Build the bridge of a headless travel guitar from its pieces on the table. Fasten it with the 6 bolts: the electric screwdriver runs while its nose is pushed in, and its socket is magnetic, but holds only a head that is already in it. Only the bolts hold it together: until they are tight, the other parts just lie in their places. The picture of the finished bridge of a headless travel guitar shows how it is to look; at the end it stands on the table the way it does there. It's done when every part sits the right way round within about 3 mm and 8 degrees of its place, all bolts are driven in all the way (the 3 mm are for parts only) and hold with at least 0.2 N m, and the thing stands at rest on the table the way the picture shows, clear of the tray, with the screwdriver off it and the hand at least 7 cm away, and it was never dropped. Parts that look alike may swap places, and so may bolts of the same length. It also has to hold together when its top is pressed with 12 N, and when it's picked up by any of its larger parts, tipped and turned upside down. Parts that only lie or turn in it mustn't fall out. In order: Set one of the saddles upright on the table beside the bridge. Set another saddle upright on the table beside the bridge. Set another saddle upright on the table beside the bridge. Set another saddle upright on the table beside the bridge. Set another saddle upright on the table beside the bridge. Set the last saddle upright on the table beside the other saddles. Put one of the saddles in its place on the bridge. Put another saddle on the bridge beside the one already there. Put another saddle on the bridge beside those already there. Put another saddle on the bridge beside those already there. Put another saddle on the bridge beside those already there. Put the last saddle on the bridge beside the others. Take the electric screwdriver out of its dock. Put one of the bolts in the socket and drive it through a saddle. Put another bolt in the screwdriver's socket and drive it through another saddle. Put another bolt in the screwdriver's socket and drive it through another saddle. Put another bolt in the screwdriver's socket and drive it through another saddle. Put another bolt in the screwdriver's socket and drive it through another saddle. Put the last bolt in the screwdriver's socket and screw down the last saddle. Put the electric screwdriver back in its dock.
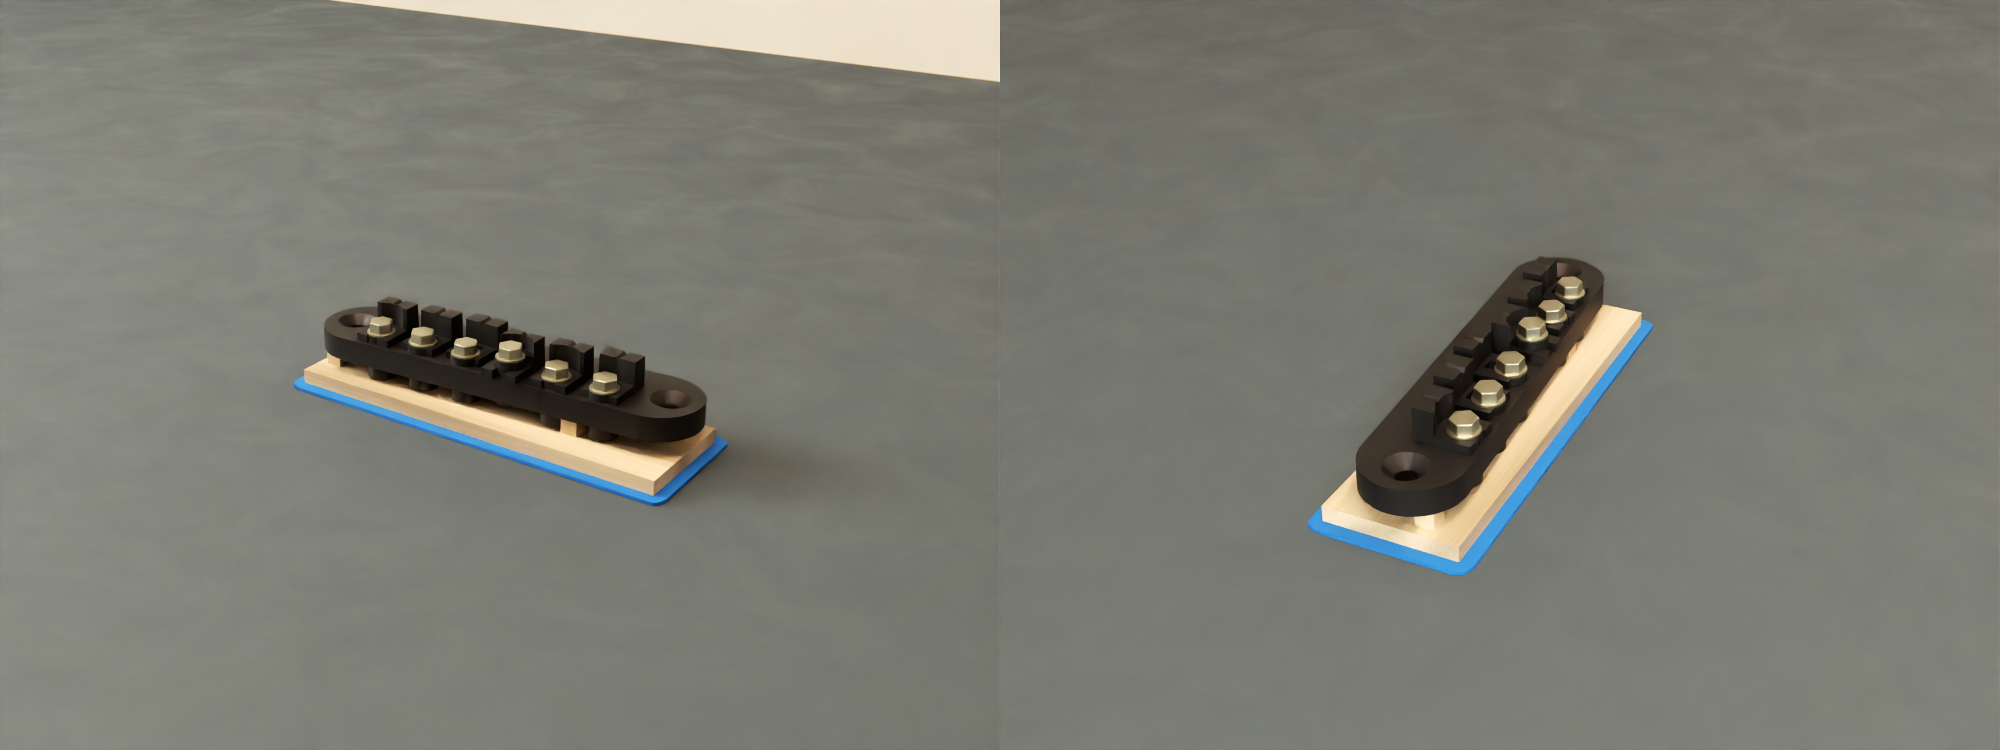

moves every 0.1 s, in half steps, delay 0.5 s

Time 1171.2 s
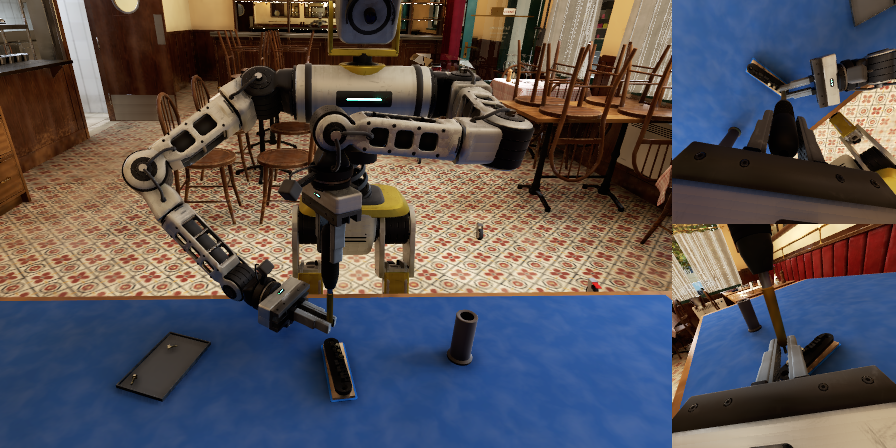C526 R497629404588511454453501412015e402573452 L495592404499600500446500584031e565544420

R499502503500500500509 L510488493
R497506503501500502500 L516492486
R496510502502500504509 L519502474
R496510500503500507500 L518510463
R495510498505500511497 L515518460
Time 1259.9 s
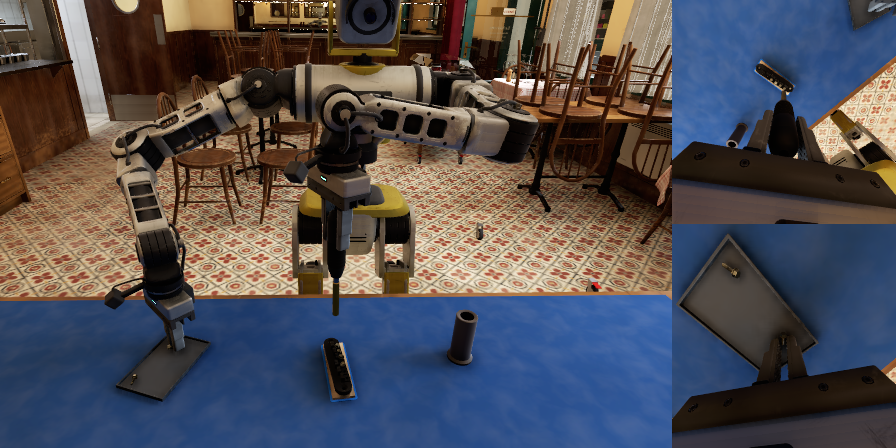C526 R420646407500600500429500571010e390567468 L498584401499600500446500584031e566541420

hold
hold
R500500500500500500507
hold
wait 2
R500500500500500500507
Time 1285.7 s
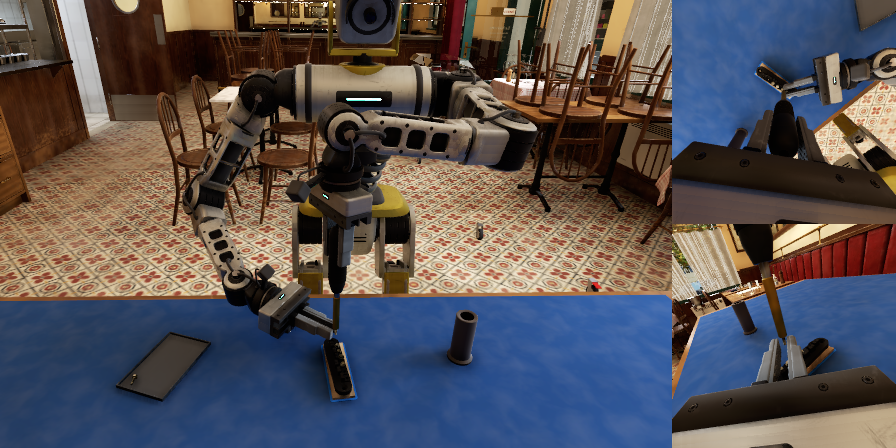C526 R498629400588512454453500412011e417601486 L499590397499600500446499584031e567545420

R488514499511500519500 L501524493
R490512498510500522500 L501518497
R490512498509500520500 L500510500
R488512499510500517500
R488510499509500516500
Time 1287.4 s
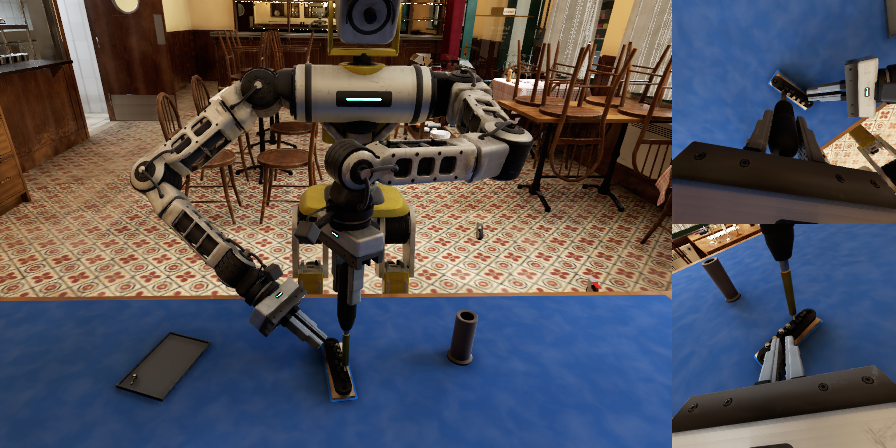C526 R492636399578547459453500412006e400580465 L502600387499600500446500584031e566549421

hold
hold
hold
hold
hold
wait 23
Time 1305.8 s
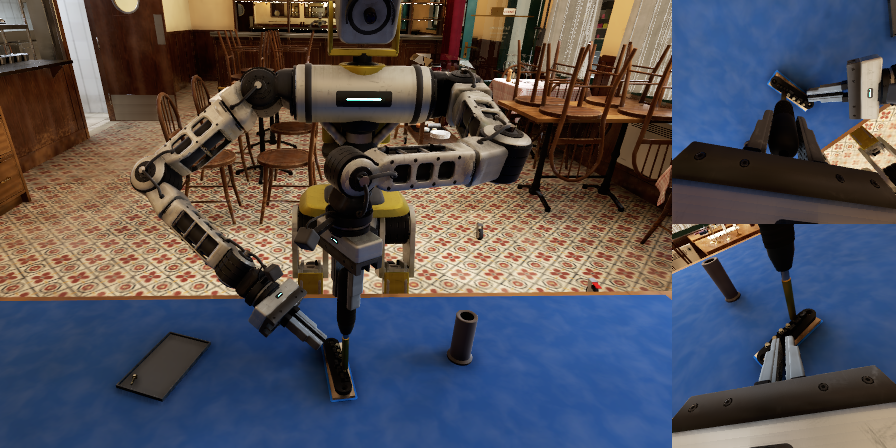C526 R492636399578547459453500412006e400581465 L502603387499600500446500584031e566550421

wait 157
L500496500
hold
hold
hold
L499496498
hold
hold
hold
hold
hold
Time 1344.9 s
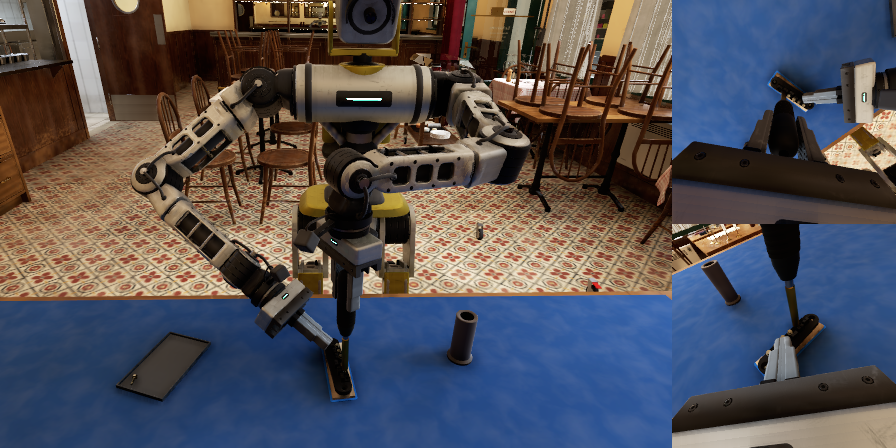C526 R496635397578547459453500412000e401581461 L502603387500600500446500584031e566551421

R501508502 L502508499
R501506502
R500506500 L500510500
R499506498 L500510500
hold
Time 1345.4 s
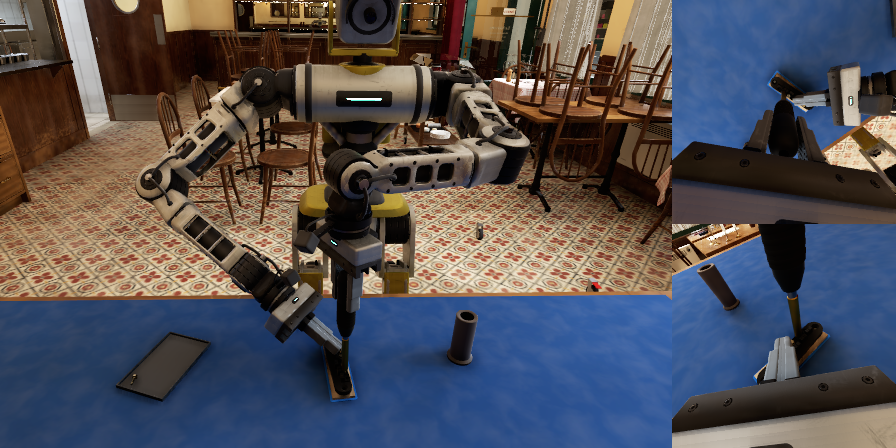C526 R500636395578547459453500412000e405583459 L502604387500600500446500584031e566551421

hold
R497504499
R497504499 L500510500
hold
L500510500
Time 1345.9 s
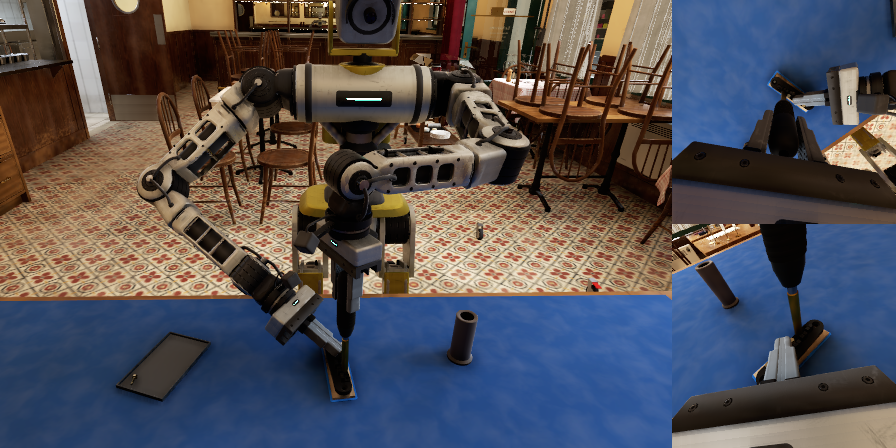C526 R500637395578547459453500412000e405583459 L502604387500600500446500584031e566551421

L500510500
hold
L500510500
hold
L500510500
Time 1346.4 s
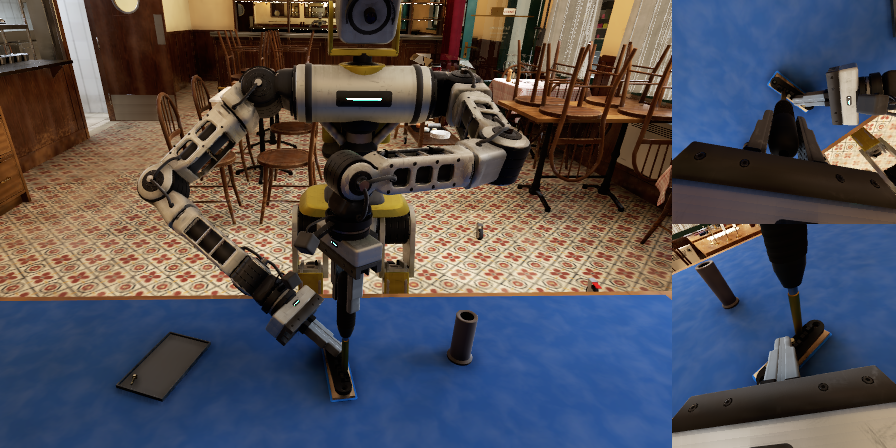C526 R501637395578547459453500412000e405583459 L502604387500600500446500584031e566551421

hold
L502510499
hold
hold
L500510500
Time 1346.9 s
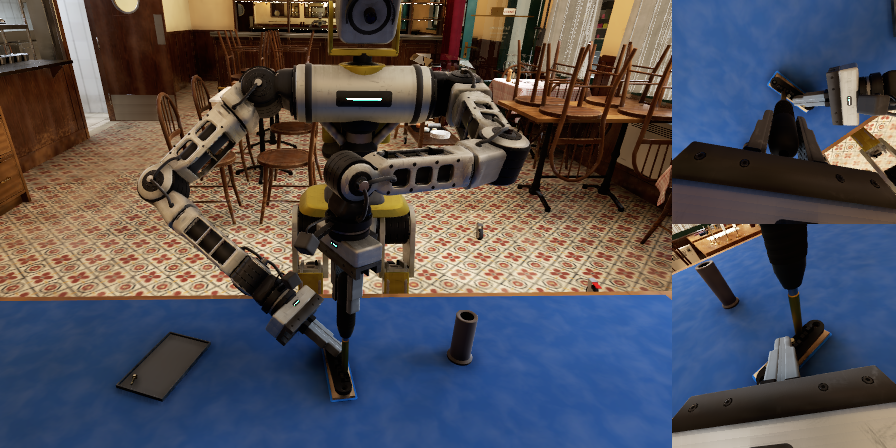C526 R501637395578546459453500412000e405583459 L502604387500600500446500584031e566551421

hold
hold
hold
L500510500
hold
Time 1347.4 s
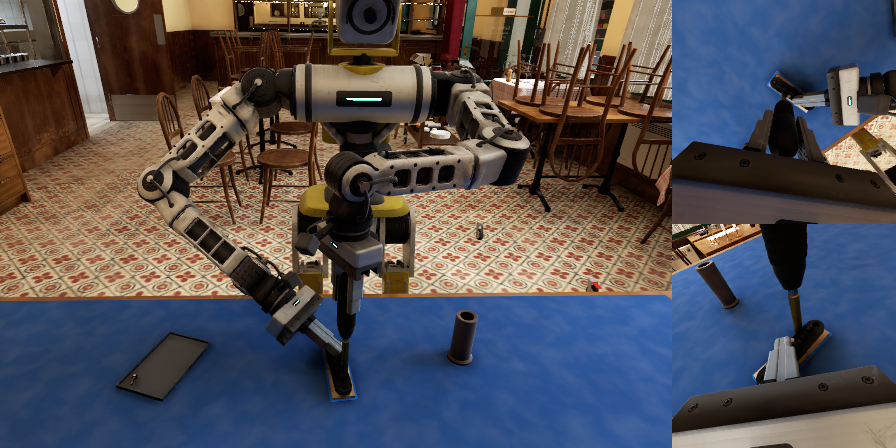C526 R501637395578546459453500412000e405583459 L502604387499600500446500584031e566551421

hold
hold
hold
hold
hold
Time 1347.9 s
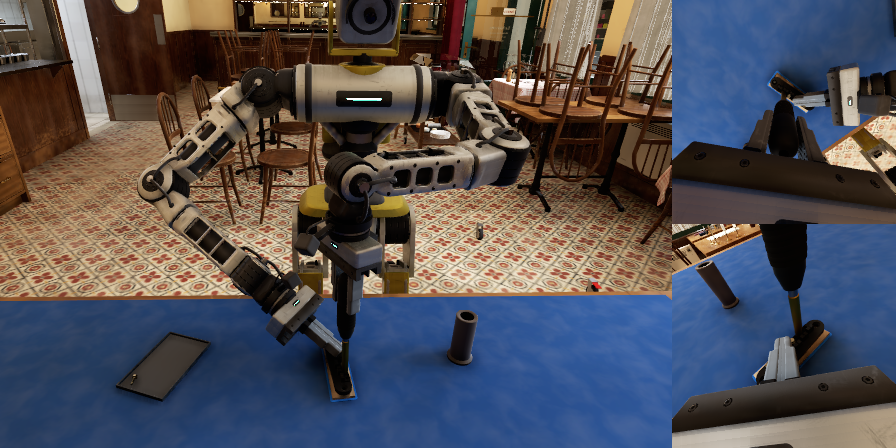C526 R501637395578546459453500412000e405583459 L502605387500600500445500584031e566551421

hold
hold
hold
hold
hold
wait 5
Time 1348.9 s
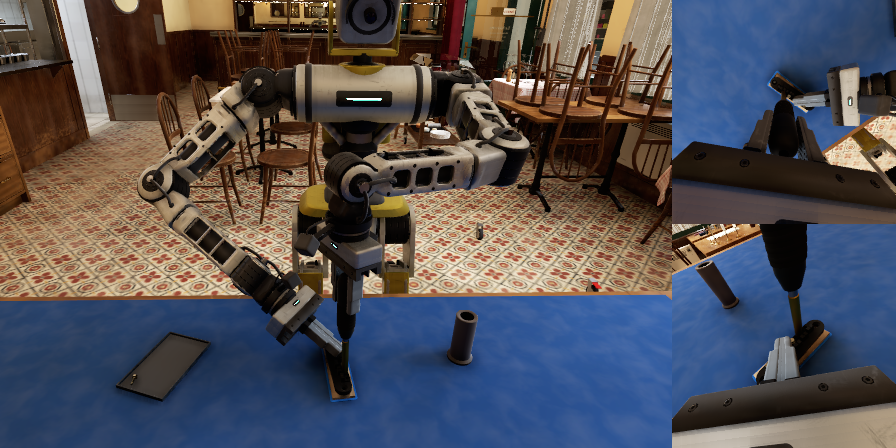C526 R501637395578546459453500412000e405583459 L502605387500600500446500584031e566551421

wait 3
L500508500
L500504500
L500498500
L499494498
L499488498
L499482498
L500480500
L501486502
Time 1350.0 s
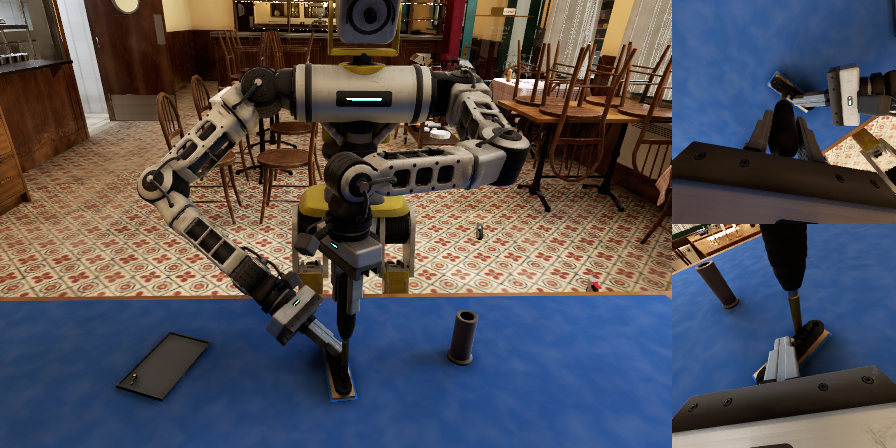C526 R501637395578546459453500412000e405583459 L502604387500600500446500584031e566551421

L500490500
hold
hold
hold
hold
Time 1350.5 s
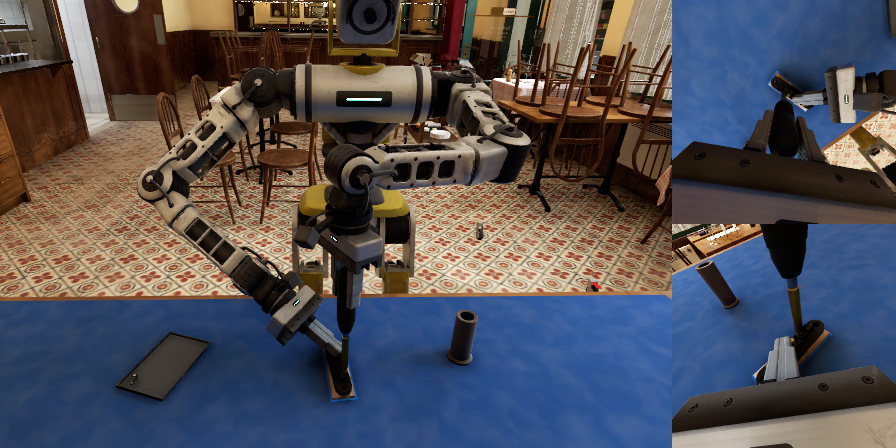C526 R501637395578546459453500412000e405583459 L502601387499600500446500584031e566550421

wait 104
R496504500 L500496500
R492500502e494490496 L500492500
R486494504 L500484500
R479486507 L500474500
R476478509502498504500 L500466500
R466476507505498511500 L501462502
R453476502508494518513 L499460503
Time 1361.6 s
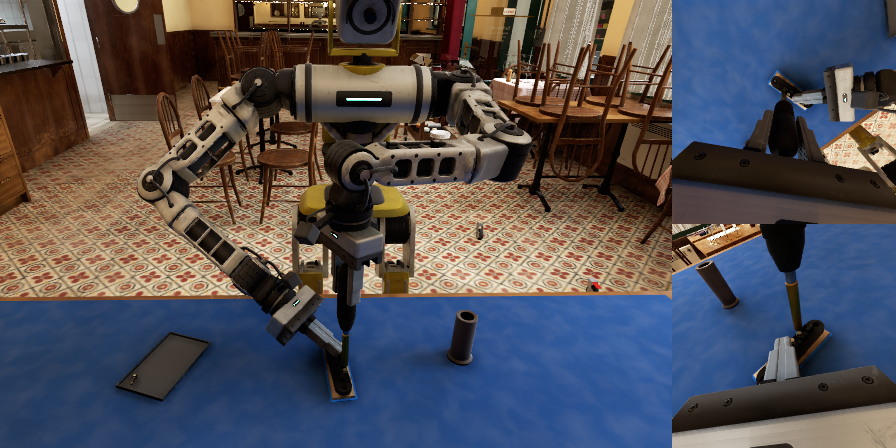C526 R501637395578546459453500412000e405583459 L502600387499600500446500584031e566549421

R437482496513488529500 L499460503
R423488491518484538500 L496464506
R415492488518478544500 L494470516
R413494487516472545500 L490478527
R410498486514466544500 L487486534
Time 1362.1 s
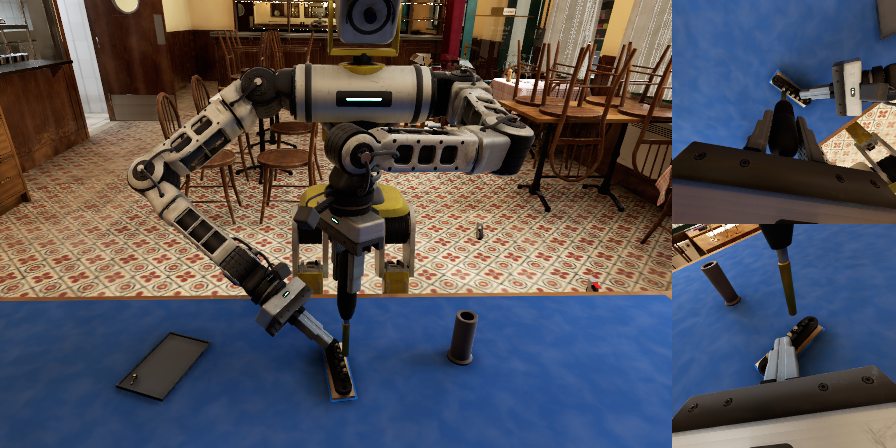C526 R494633397577550460454500411000e400577460 L502593387499600500446500584031e566546420

R408502487509462544500 L487492534
R406504488506456541500 L489494529
R404506487502448539500 L493496519
R403508485499442536500
R402510483495438533500
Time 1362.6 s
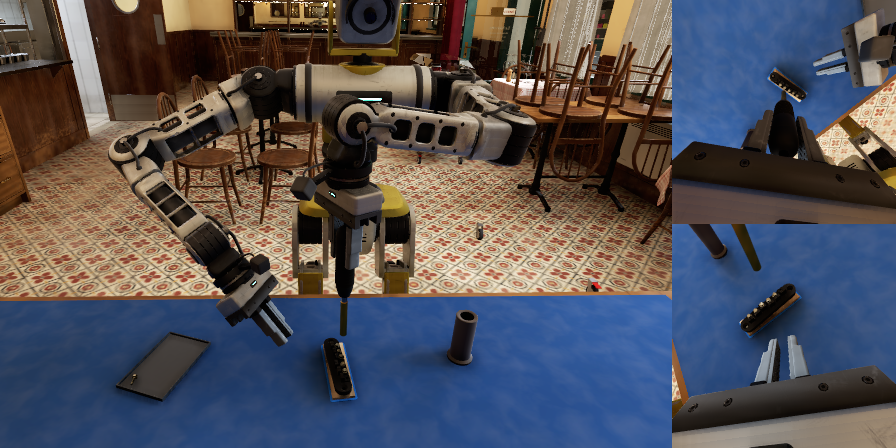C526 R474630395559579481470499405013e395565456 L501585391499600500446500584031e566542420

R405512484491434528500
R406516486489430525500
R408518487489426518500
R413520487489424514500
R418522489490424511500
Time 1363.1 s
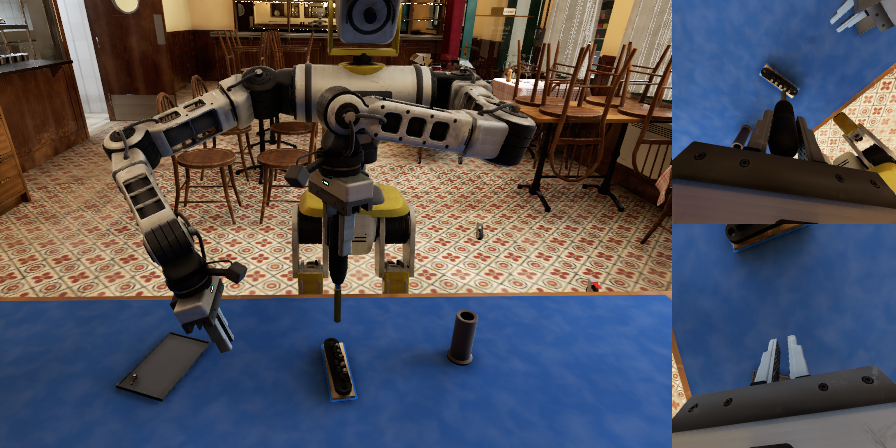C526 R448631391528596503514499401013e397560450 L498584397499600500446500584031e566543420

R426522492493430508500
R444524493494444505500
R462522493495460503500
R480516496498478501500
R493510499500492500500
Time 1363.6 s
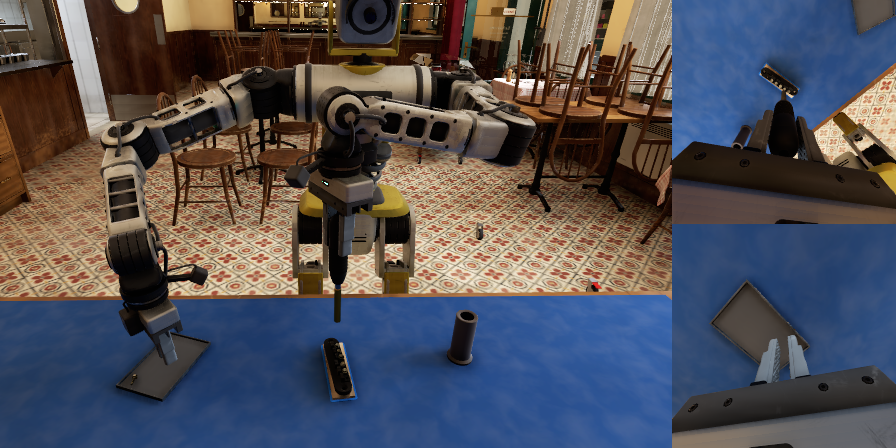C526 R423635387505600504573499431013e396558449 L498584397499600500446500584031e565543420

hold
hold
R500500500
hold
hold
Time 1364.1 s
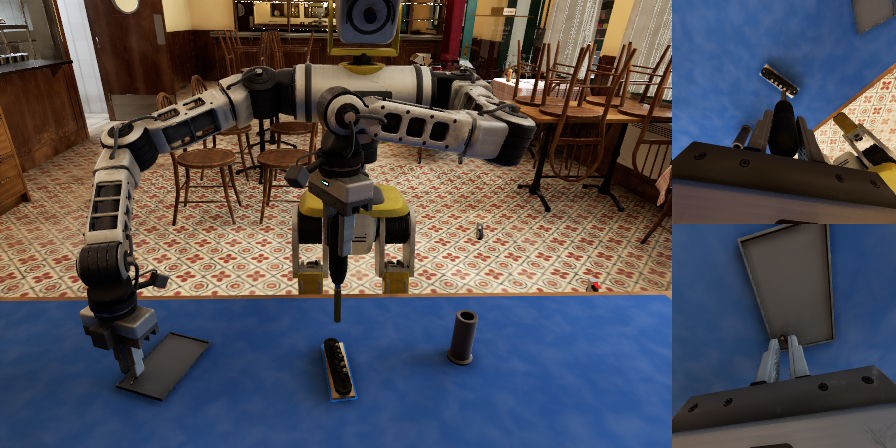C526 R409641385501600500595499470013e395559451 L498584397499600500446500584031e565543420

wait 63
R498506501
R498510501
R501512502
R501510502
R500510500
R500508500
R500508500
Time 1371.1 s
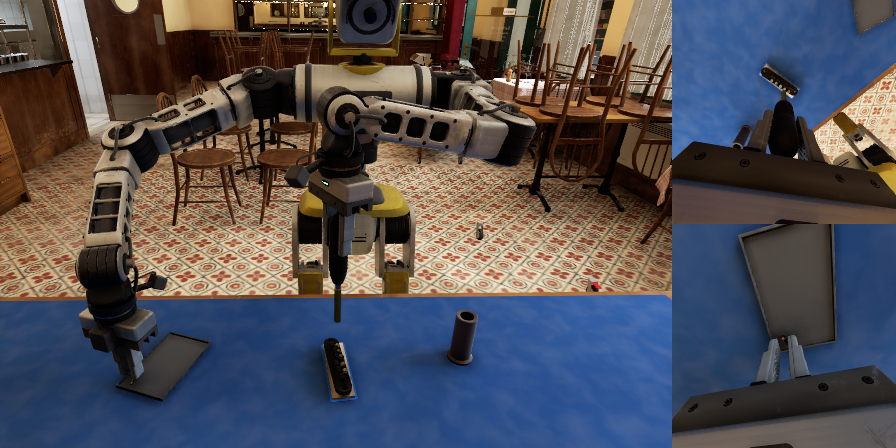C526 R409642385501600500596499471013e396559451 L498584397499600500446500584031e565543420

R498510501
R500500500
hold
hold
hold
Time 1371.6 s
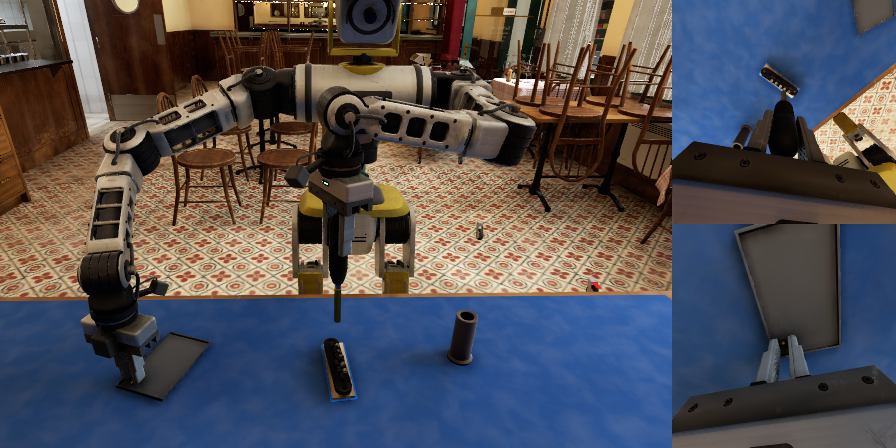C526 R409645385501600500596499471013e396561450 L498584397499600500446500584031e565543420

hold
hold
R497500499500500500497
hold
R500500500498500501497
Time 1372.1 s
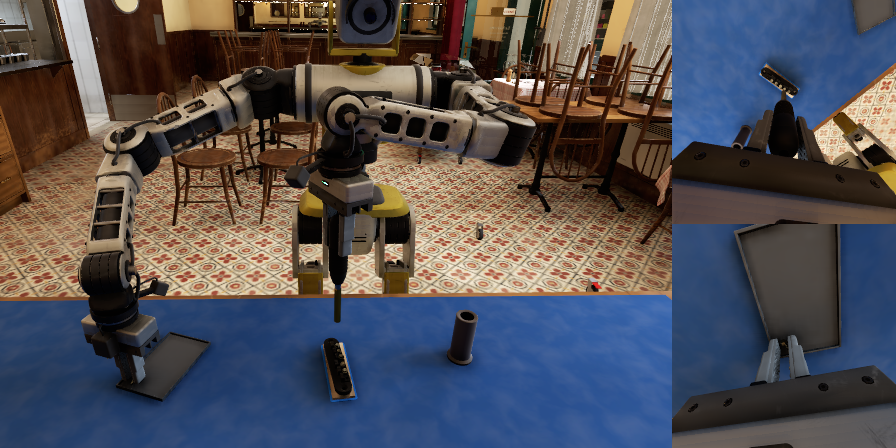C526 R409645385501600500596499471013e396561450 L498584397499600500446500584031e565543420

hold
hold
hold
hold
hold
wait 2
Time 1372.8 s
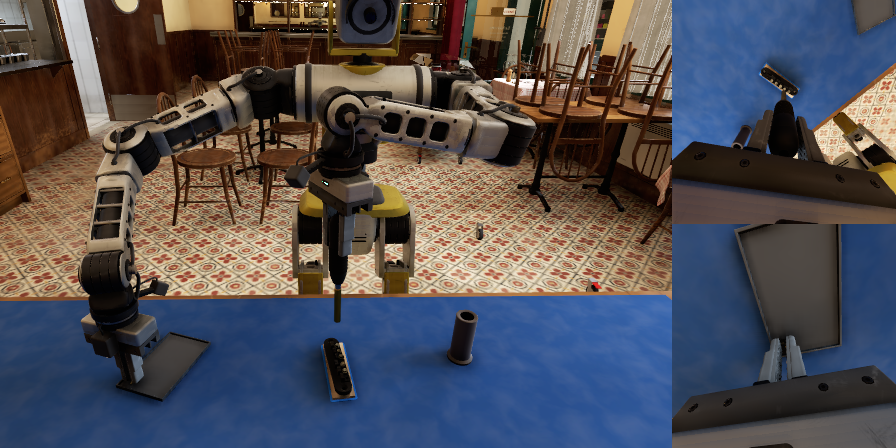C526 R409645385500600499596500471008e396561451 L498584397499600500446500584031e565543420

hold
hold
hold
hold
R500500500500500500505
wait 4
R502498499
R502494499
R501488497
R499486498
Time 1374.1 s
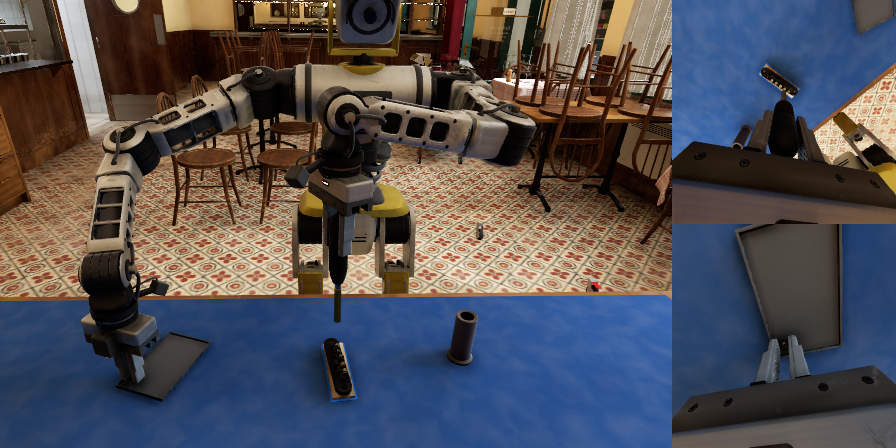C526 R409645385500600499596500471013e396561451 L498584397499600500446500584031e565543420

R500488500
R500492500
hold
hold
hold
hold
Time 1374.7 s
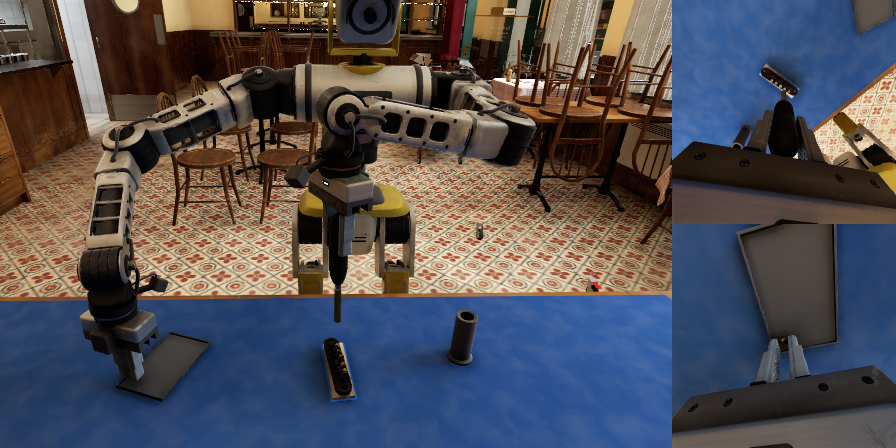C526 R409642385500600499596500471013e396560451 L498584397499600500446500584031e565543420

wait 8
R500500500500500500503
R499496498
R497492495500500500497
R497494495
R498502496
R499506498
hold
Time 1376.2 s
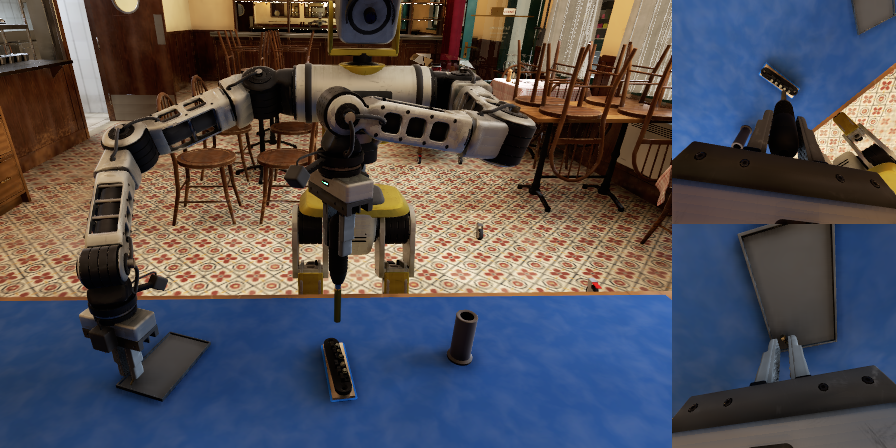C526 R409642385500600499596500471016e396559451 L498584397499600500446500584031e565543420

R500500500
hold
R500500500500500500503
hold
R500500500500500500497
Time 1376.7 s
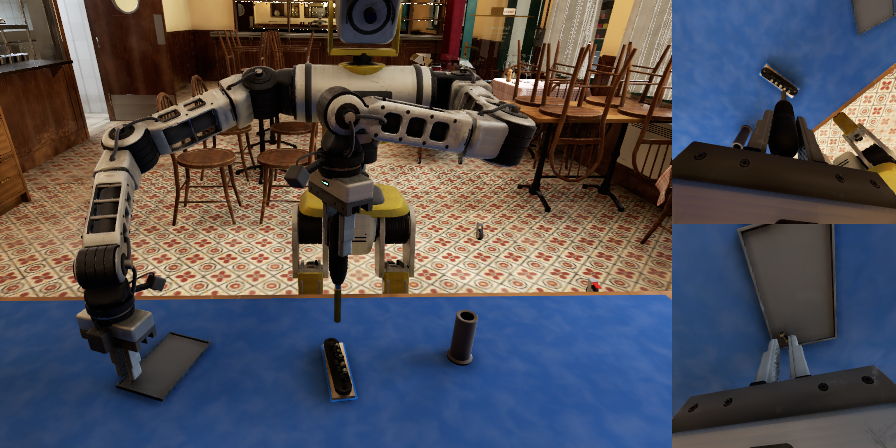C526 R408641384500600499596500471013e396559450 L498584397499600500446500584031e565543420

hold
R500500500500500500497
hold
hold
hold
hold
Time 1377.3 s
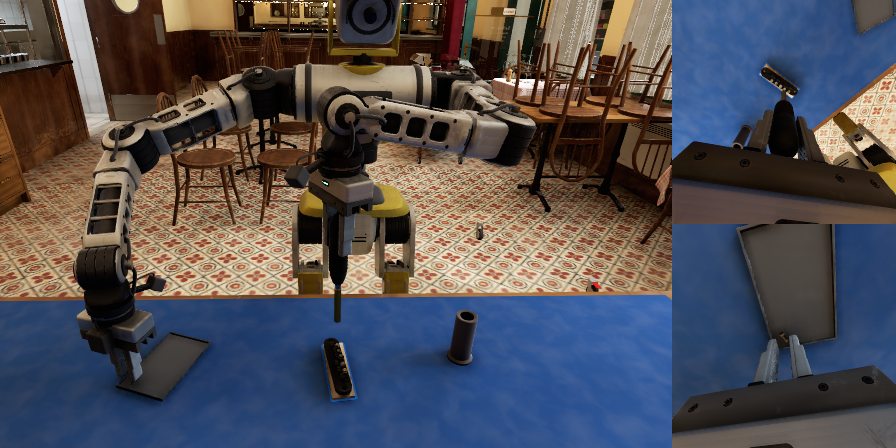C526 R408641384500600499596500471015e396560450 L498584397499600500446500584031e565543420

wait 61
R501504502
R503506505
R502508508
R501508506
R502508504
R501508502
R500510500
R500510500
